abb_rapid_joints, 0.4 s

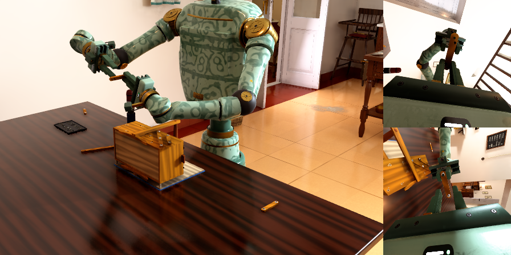R joints 61 21 -33 79 129 -92 65, 553 -38 381, 0 93 -37, 0 37 93, 27. L joints 49 23 -49 73 -39 68 -30, 525 6 360, 0 -93 37, 0 37 93, 14. Torso joints 370. Base. Camera 1434 1268 757, -65 -67 -36, -72 70 1
T_ROB_R: MoveAbsJ [60.9,21.1,-32.6,79.1,128.5,-92.3,65.3], vmax, fine, tool0;
T_ROB_R: g_MoveTo 27.0;
T_ROB_L: MoveAbsJ [49.5,23.1,-48.9,73.5,-39.0,68.1,-30.1], vmax, fine, tool0;
T_ROB_L: g_MoveTo 13.8;
Set_torso [370.2];
Set_base [0.0,0.0,0.0];

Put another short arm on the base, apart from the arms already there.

T_ROB_R: MoveAbsJ [60.9,21.2,-32.6,79.1,128.6,-92.3,65.3], vmax, fine, tool0;
T_ROB_L: MoveAbsJ [49.5,23.1,-49.0,73.5,-39.0,68.0,-30.0], vmax, fine, tool0;
T_ROB_L: g_MoveTo 0.3;
Set_base [0.2,-4.9,0.0];
